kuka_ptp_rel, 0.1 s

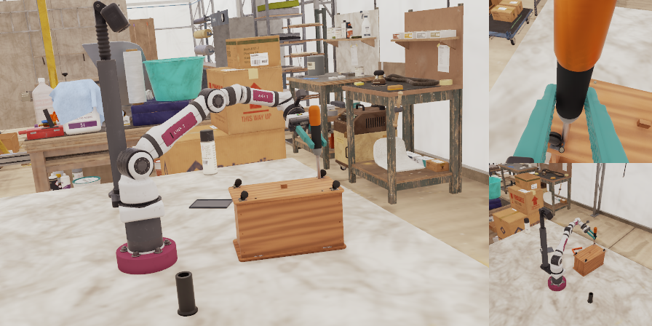R joints -22 57 47 -101 120 -110, 531 -12 283, 9 -89 -45, -100 -10 -2, 29. Camera -60 -1504 608, 23 95 -22, 96 -25 -8

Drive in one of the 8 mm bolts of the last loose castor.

PTP_REL {A1 0.02, A2 -0.12, A3 0.20, A4 0.05, A5 -0.08, A6 0.11}
GRIP(0.4)
